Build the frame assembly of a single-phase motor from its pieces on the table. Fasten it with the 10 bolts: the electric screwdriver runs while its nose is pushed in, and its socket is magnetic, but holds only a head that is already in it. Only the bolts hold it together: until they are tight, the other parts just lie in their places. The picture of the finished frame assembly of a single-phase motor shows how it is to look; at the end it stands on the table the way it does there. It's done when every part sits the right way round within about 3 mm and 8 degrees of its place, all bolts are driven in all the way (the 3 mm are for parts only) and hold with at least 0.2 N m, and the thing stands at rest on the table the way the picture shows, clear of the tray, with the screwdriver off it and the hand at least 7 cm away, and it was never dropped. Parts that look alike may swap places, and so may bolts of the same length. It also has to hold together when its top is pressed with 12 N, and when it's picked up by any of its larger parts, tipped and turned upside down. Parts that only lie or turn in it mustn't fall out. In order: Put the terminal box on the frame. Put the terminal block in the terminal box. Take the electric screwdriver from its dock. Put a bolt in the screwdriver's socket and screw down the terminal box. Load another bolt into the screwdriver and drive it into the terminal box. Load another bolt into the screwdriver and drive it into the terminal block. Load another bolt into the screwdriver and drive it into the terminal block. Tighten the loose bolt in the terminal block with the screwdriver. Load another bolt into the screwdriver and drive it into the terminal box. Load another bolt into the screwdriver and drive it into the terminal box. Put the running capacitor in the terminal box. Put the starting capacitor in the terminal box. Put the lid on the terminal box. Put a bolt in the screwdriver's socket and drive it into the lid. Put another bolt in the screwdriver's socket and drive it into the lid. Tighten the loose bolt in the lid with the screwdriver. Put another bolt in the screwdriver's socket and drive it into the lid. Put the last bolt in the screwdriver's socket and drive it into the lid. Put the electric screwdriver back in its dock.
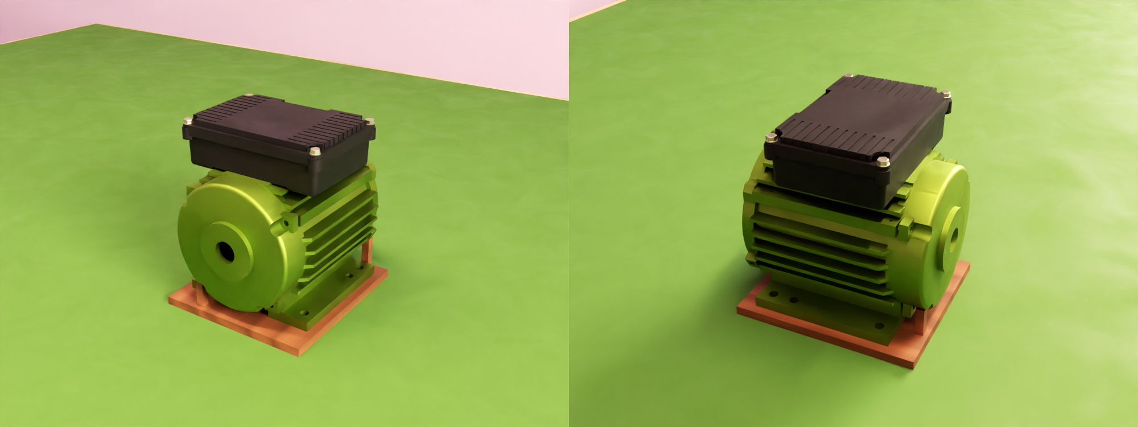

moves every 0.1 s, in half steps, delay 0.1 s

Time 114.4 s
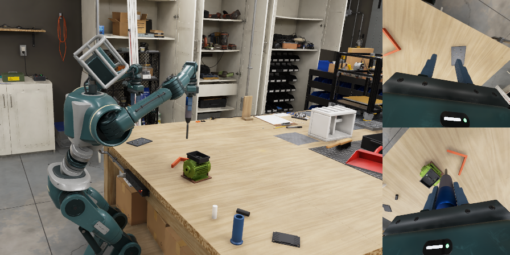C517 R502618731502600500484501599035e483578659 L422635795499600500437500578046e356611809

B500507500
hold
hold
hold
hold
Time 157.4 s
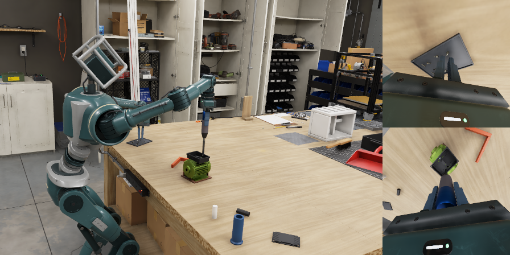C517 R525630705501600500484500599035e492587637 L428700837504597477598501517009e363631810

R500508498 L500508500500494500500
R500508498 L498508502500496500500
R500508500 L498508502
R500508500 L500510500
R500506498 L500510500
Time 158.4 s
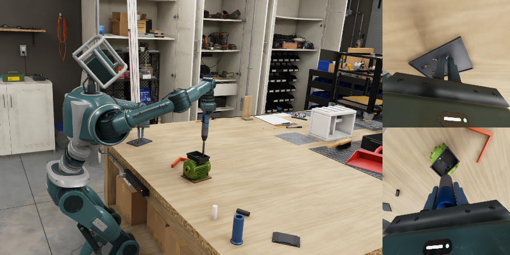C517 R525633705501600500484500599035e492588637 L428703837504597477598501521009e364632810

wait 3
R500500500
R500504500
R500508500
R500506500
R500504500
hold
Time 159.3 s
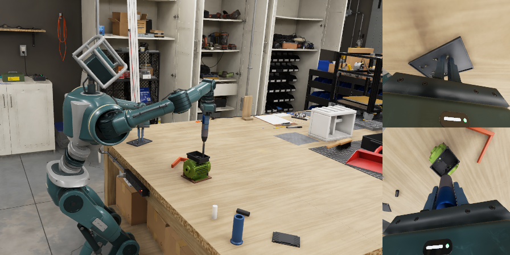C517 R525635705501600500484500599035e493589636 L428703837504597477598501521009e364632810

hold
R500498500
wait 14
L500500500500500500491
hold
R500502500
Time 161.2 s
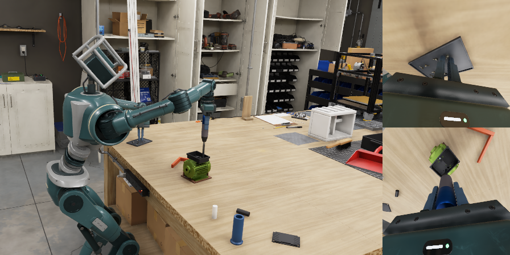C517 R525635705501600500484500599035e493589636 L428703837504597477598501521003e364632810

R500508500
R500512500
hold
R500508500
R498508500
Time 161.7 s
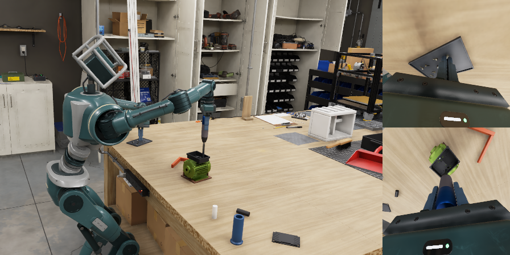C517 R525636705502600500484500599035e493589636 L428702837504597477598501521002e364632810

hold
hold
hold
R500508500
hold
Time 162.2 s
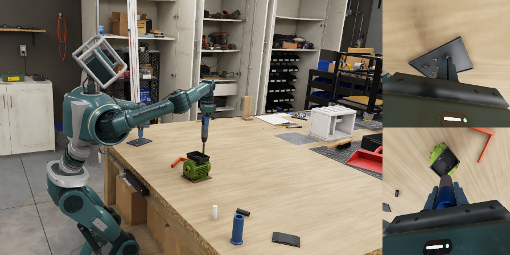C517 R525636705502600500484500599035e493589636 L428703837504597477598501521002e364632810

hold
hold
hold
hold
hold
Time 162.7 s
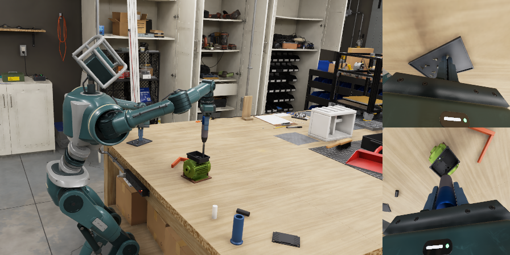C517 R525636705502600500484500599035e493589636 L428702837504597477598501521002e364632810

hold
hold
hold
L500494500
R500508502 L500478500
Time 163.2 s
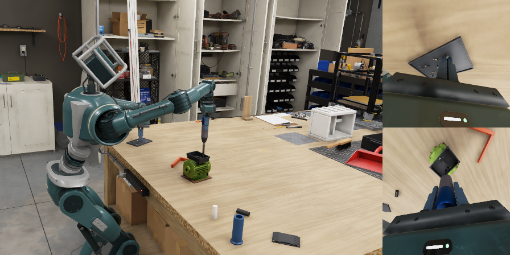C517 R525636705502600500484500599035e493589636 L428702837504597477598501521002e364631810

L502462498500502500500
R500510500 L505452495502506502500
L513450485506514501500
L522458470513526501500
L535470455519542502500
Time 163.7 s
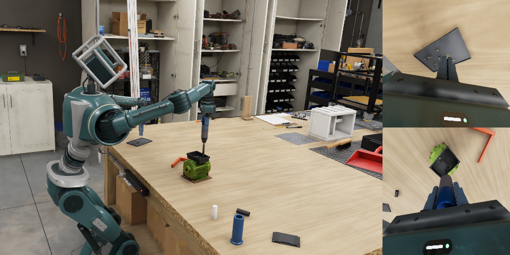C517 R525636705502600500484500599035e493589636 L429691835502598480599500513002e362628810

L546480440525556501500
L556484430530564497500
R500508500 L559486425531568491500
L560484423530570487500
L562486422527568484500
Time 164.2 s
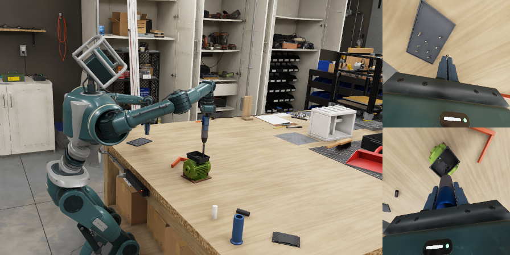C517 R525636705502600500484500599035e493589636 L445685816504600508588501453002e367627811

R500508500 L566486420524568480500
L570484419522570479500e524498499
R500510500 L570482419519568475500
L571482414516568472500
L568484411514568470500
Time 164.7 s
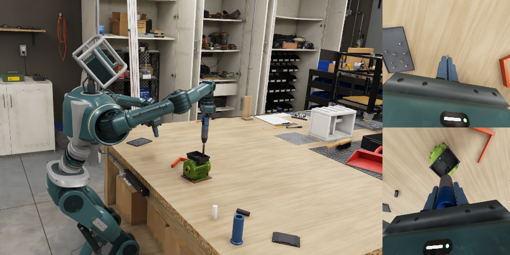C517 R525637705502600500483500599035e493589636 L464681794534593517542501409002e374627810

R502508500 L567482407509568467500
L566482403503568467500e518508496
L564484403499568467500
L564484403497570468500
R500510500 L561484406491568469500
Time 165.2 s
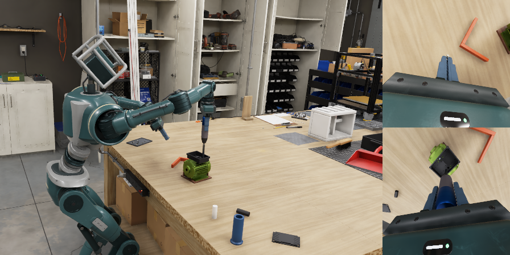C517 R525637705501600500484500599035e493590636 L481676767562578488480501402002e380631809

L560480404487568468500
L558478405483568471500
L555478410482566473500
R500510500 L551480419481560478500
L545484428480552482500
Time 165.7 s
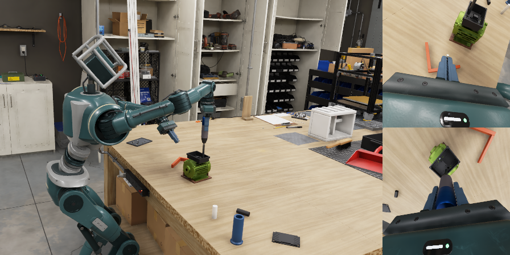C517 R525637705502600500484500599035e493590636 L494670744559559444431501428002e394639802

L532488443483542487500
L520492461490528490500
L511494477494516493500
L506496488497508497500
R500510500 L503500497498504500500
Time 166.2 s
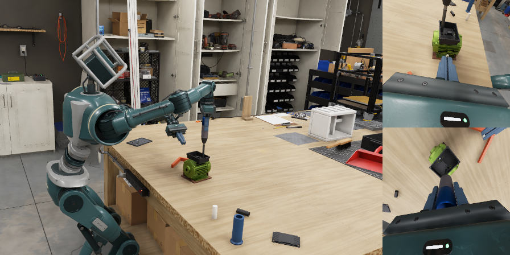C517 R525637705502600500484500599035e493590636 L501667731544546423413501451002e403646795

hold
hold
hold
hold
R500502500
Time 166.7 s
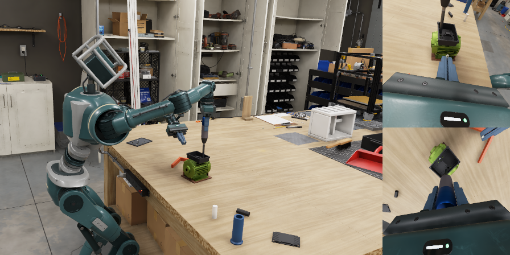C517 R525637705502600500484500599035e493590636 L501667731544546422413501451002e404646795

R500484500
R500458500
R500422500
R487412513
R464434539
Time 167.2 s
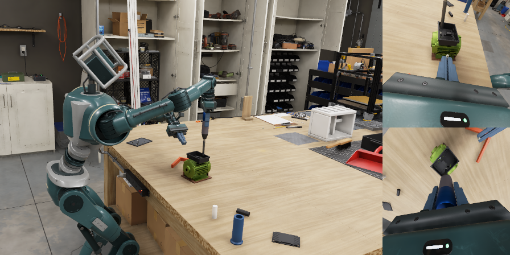C517 R524624706501600500484500599035e491585639 L501667731544546422413501451002e404646795

R443464564 L500500500
R432482579
R428488582e477482563
R432490579
R445492564
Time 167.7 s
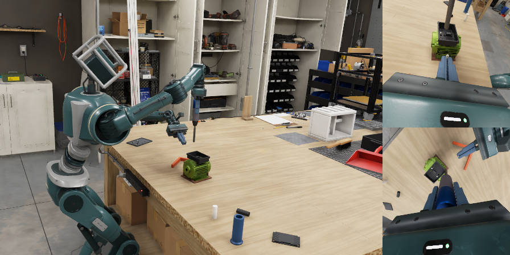C517 R507618725501600500484500599035e485580654 L501667731544546422413500451002e404646795

R459494546
R472496531
R484496518
R492498510
R497498503
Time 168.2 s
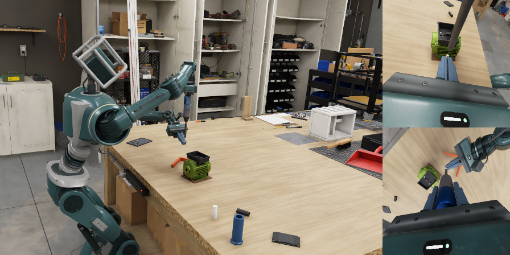C517 R500617733501600500484500599035e482580661 L501667731544546422413501451002e404646795

hold
hold
hold
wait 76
R500504500
R502514498
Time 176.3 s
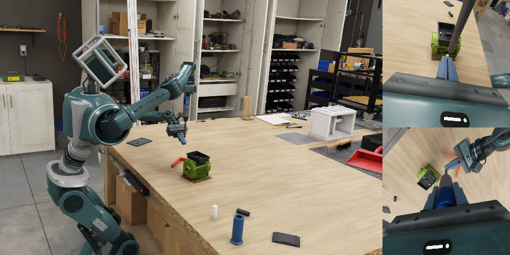C517 R500617733501600500484500599035e483580661 L501667731544546422413500451002e404646795

R503518495
R503514495
R500508500
R498506500
R500506500498530500500
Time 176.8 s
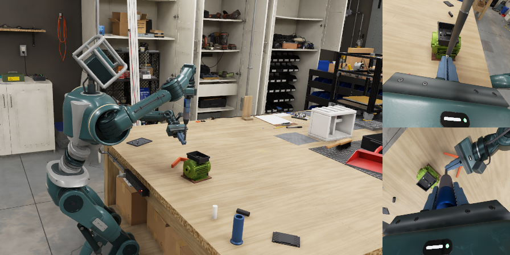C517 R500621733501600500484500599035e484581660 L501667731544546422413500451002e404646795

R502504498500576500500e492488500
R500500500500590500500
R498498500500570500500
R498498500500508500500
R500498500500438500500
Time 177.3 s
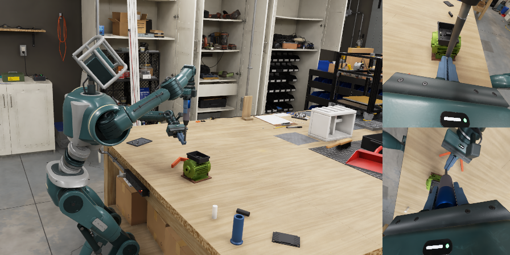C517 R501623733501600499534500594035e483580660 L501667732544546422413500451002e404646795

R500498500500396500500
R500498500500386500500e508510500
R500498500500382500500
R500498500500382500500
R500500500500442500500
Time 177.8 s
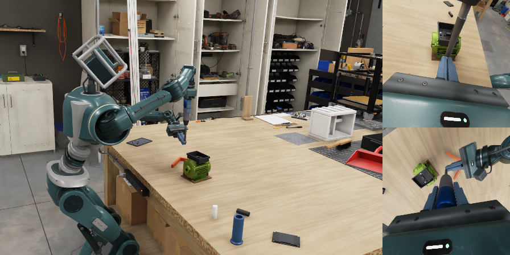C517 R500623733501600501446500584035e485583660 L501667731544546422413500451002e404646795

R500498500500536500500
R500496498500598500500e491484498 L498498500
R500496498500616500500
R500498500500618498500
R500498500500616498500
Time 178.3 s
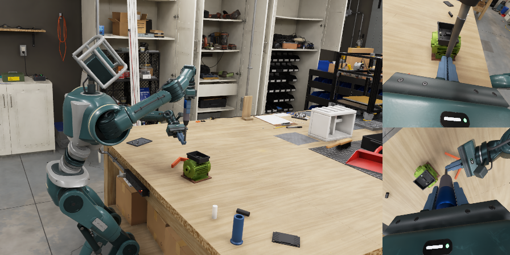C517 R501623733501600500494500600035e484581660 L501667731544546422413501451001e404646795

R500496500500588498500e491484498
R500496498500542498500
R500496498
hold
hold
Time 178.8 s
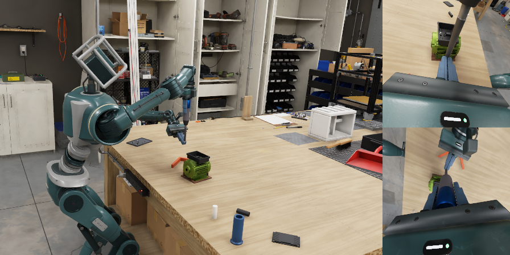C517 R501623733501600499543500590035e483579660 L501667731544546422413500451001e404646795

R500496500
hold
hold
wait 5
R500498500500502502500
hold
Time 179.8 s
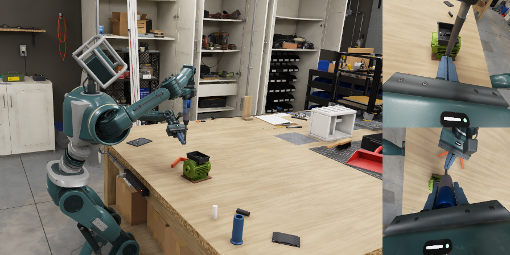C517 R501622733501600499543500590035e483579660 L501667732544546422413500451002e404645795

R500496500500500500500
R500494500
hold
hold
hold
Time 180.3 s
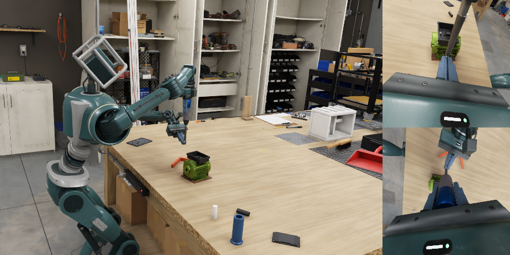C517 R501622733501600499543500590035e483579660 L501667732544546422413500451002e404645795

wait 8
R500498500500494500500
R498498500500484500500
R498496500500468500500
R500496498500452500500
R500494498500444500500
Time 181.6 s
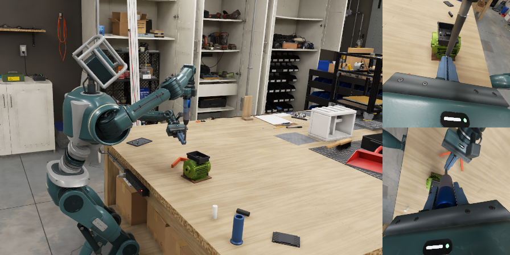C517 R501622733501600499517500599035e483580660 L501667732544546422413500451002e404645795

R500494500500446500500
R498494500500454500500
R498498500500468500500
R500500500500480500500
R500502500500490500500
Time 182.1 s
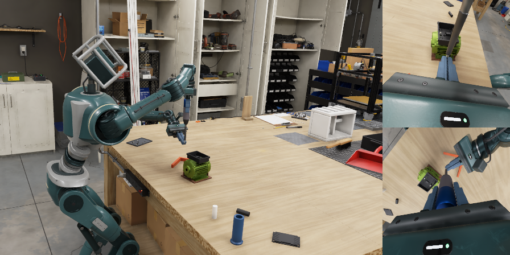C517 R500621733501600500485500599035e484581660 L501667732544546422413500451002e404645795

R498504500500522500500e495492497
R498504500500572500500
R498502500500590500500
R500500500500572500500
R500498500500518500500
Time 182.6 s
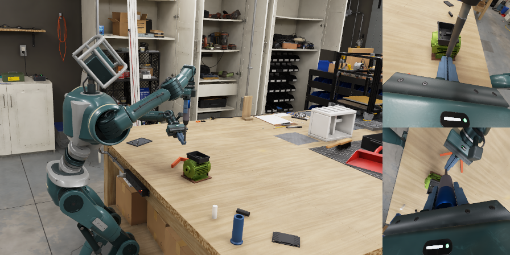C517 R501623733501600499536500593035e483580660 L501667732543546422413500451002e404646795

R500498500500446500500
R500498500500398500500
R502500500500384500500e506512499
R500500500500384500500
R500498500500382500500
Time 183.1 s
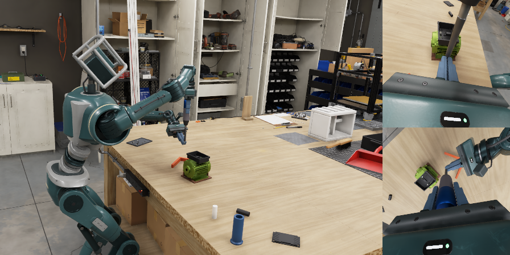C517 R500623733501600500457500590035e485583660 L501667731544546422413500451002e404646795

R500498500500434500500
R500498498500528500500
R500498498500594500500e491484498
R500496500500614500500
R500496500500618498500
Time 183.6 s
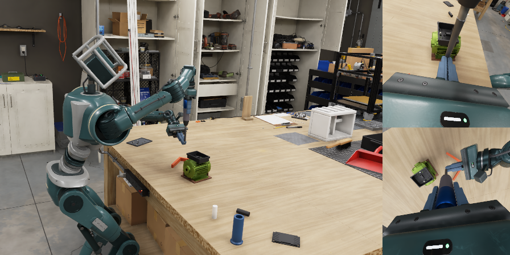C517 R500623733501600500481500598035e484582660 L501667731544546422413501451002e404646795

R500496500500618498500
R500496500500592500500
R500494500500546500500
R500492500
hold
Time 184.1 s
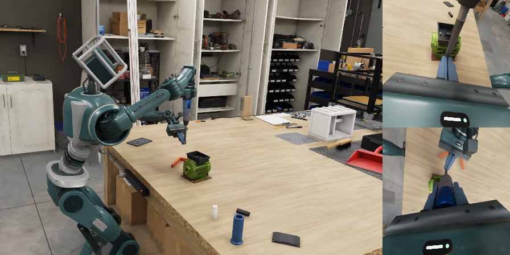C517 R501623733501600499543501590035e483580660 L501667732544545422413501451002e404646795

R500494500500500500500
R500496500
hold
hold
hold
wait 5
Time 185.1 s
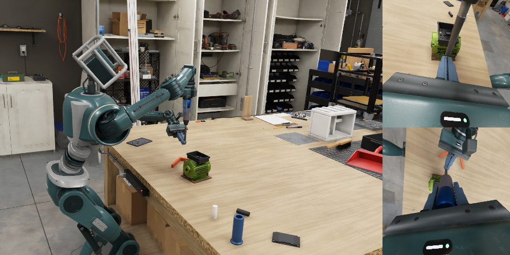C517 R501622733501600499543501590035e483580660 L501667732544546422413500451002e404646795

R498492500500496500500
R498484500500490500500
R498480500502474500500e494490501
R498482500502454500500
R498486502500444500500
R498488502500444500500 L500502500
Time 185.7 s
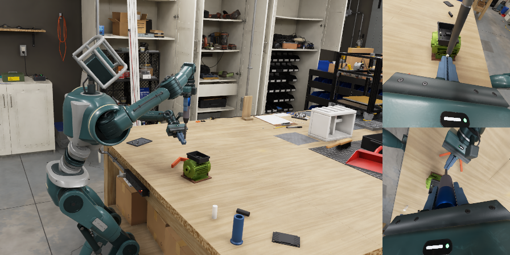C517 R500619733501600500514500599035e482579661 L501667731544546422413501451002e404646795

R498490502500452500500
R498492500500466500500
R498494498500478500500
R500496498500488500500
R500496498500494500500
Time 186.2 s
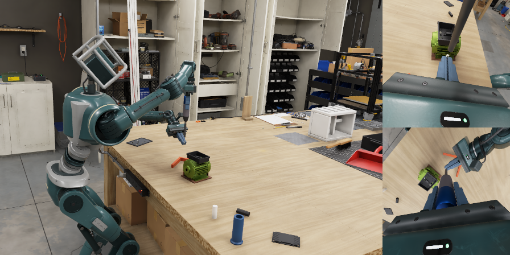C517 R500617733501600500485500599035e482580661 L501667732544546422413500451002e404646795

hold
hold
hold
R500498500
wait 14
R500500500
R500508498
R501516496
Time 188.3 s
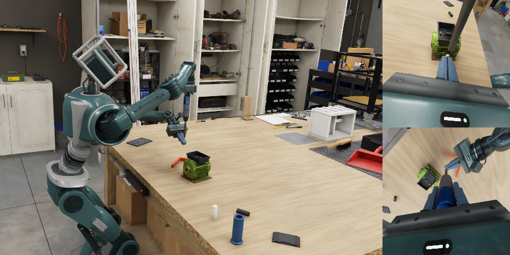C517 R500618733501600500484500599035e483580661 L501667732544546422413500451002e404646795

R503516497
R504512499
R500510500 L500498500
R500506500500510498500
R500504500500554500500
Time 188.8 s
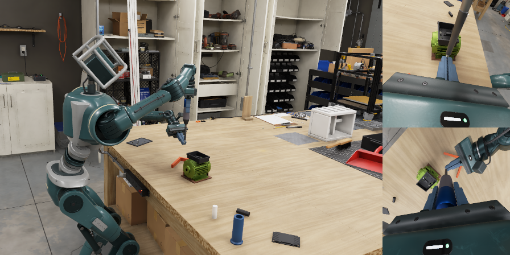C517 R501622733501600500487500599035e484582660 L501667732544546422413500451002e404646795

R500504500500588500500e493486497
R500502498500580500500
R498498498500544500500
R498498500500476500500
R500500500500414500500
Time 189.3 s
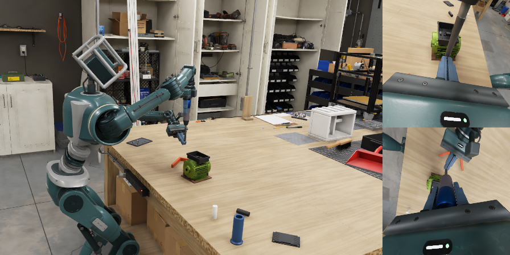C517 R501623733501600500535500594035e483580660 L501667731544546422413500451002e404646795

R500500500500386500500
R500498500500382500500e506512501
R500498500500384500500
R500498500500404500500
R500498498500486500500
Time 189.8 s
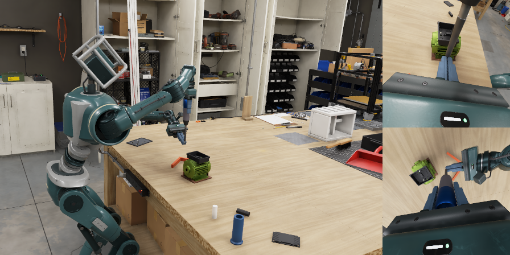C517 R500623733501600501433500574035e485584660 L501667731544546422413500451000e404646795

R498498498500572500500e493486497
R498496498500612500500
R500496500498618500500
R500496500500616500500
R500496500500606500500
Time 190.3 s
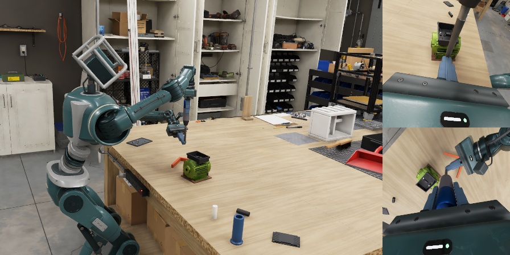C517 R501623733501600500505500600035e484581660 L501667732544546422413501451000e404646795

R500496498500564500500e492486500
R498494500500524500500
hold
R500496500
hold
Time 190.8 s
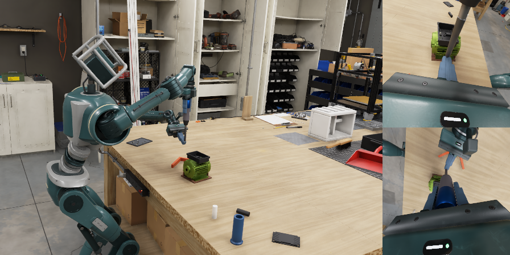C517 R501622733501600499544500590035e483579660 L501667731543545422413500451000e404646795

hold
hold
hold
hold
hold
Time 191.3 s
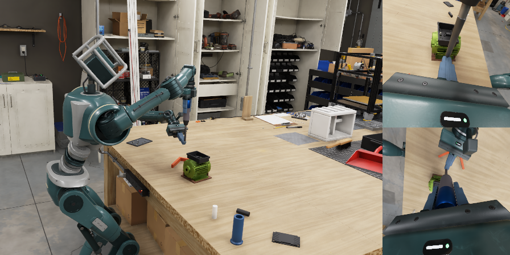C517 R501622733501600499543500590035e483579660 L501667732543546422413500451000e404646795

hold
hold
hold
hold
hold
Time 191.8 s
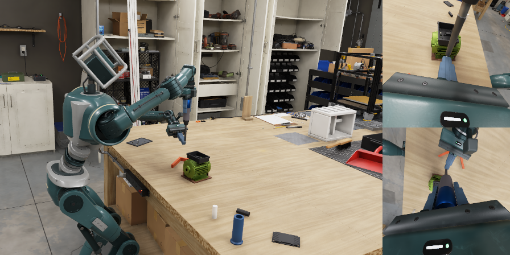C517 R501622733501600499543501590035e483579660 L501667732543546422413500451000e404646795

hold
hold
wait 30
L500500498500500500514
L500500498500500500509
hold
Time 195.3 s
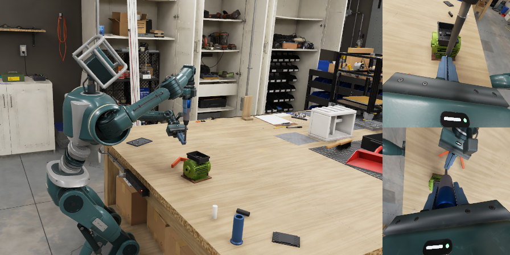C517 R501622733501600499543500590035e483579660 L501667731543546422413500451008e404646795

hold
hold
hold
R500496500 L498502502
R502486498 L491504516
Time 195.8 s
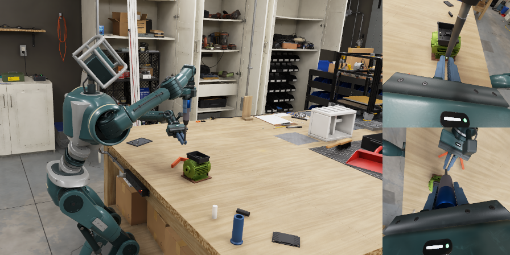C517 R501622733501600499543500590035e483579660 L500667732543546422413500451008e404646795

R505476493500494500500 L483506533502498500500
R521478475500480500500 L469508552507486503500
R543488453500464500500 L458512567512470510500
R556494438500454500500 L453516574518454516500
R557496434500450500500 L456516576521444520500
